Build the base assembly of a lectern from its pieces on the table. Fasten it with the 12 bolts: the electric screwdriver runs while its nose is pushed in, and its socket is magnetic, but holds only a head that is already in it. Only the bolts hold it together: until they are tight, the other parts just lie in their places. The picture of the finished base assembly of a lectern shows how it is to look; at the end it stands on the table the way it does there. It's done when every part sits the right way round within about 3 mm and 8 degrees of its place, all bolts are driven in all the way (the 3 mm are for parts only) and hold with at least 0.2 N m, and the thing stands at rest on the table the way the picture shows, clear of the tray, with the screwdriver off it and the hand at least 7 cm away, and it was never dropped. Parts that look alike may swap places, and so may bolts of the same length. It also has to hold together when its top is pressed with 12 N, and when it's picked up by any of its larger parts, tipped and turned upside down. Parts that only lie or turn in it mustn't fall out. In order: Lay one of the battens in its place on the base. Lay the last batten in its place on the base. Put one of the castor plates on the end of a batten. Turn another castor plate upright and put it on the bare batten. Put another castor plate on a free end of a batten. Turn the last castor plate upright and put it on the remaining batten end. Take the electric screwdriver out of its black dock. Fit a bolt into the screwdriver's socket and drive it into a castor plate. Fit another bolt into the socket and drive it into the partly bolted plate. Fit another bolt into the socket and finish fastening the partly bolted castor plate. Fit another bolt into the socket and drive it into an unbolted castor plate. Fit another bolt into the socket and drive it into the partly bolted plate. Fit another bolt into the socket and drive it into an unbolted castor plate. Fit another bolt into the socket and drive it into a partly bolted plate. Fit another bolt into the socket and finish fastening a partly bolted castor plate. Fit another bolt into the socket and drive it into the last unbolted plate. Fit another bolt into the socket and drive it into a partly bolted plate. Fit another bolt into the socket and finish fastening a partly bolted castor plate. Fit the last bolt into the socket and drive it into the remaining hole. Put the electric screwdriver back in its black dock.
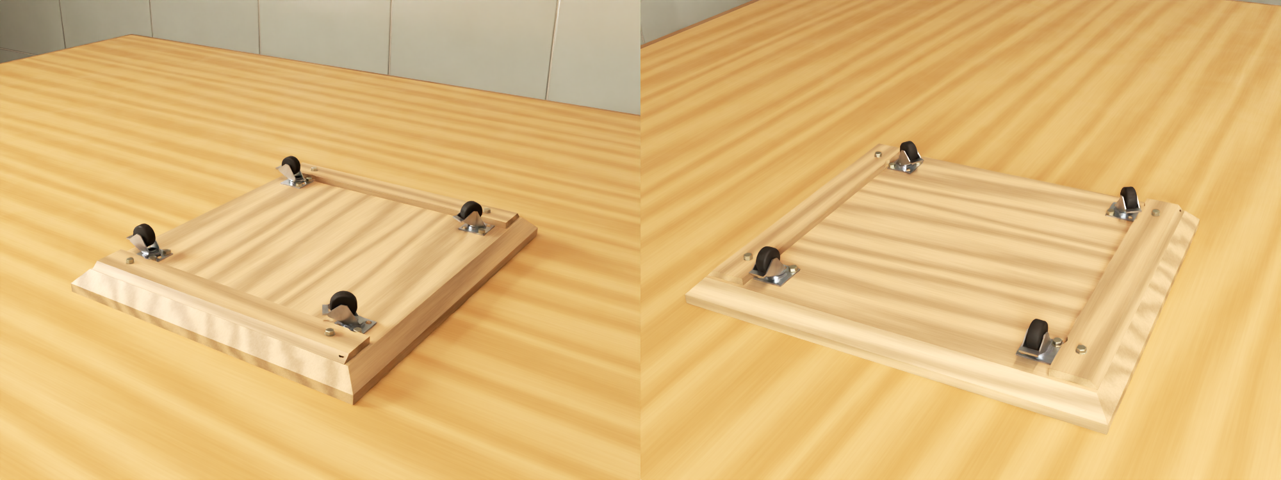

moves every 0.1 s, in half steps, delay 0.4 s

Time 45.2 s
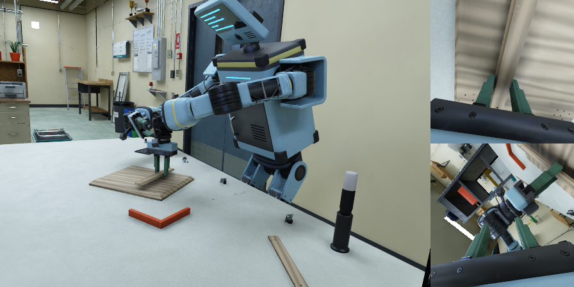C512 R438553565555500417541587527048e446543677 L454596548500600500406500535030e512516503

L500502500500500500514
hold
hold
hold
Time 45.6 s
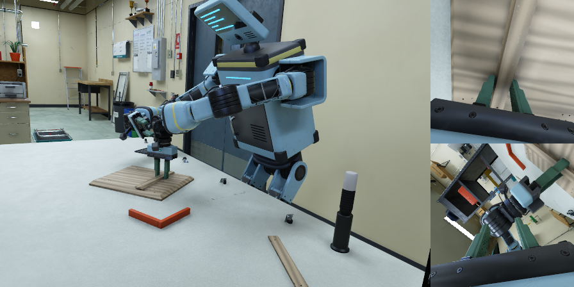C512 R438553565555500417541587527048e446543677 L455598548500600500407500536030e512517504

hold
hold
hold
hold
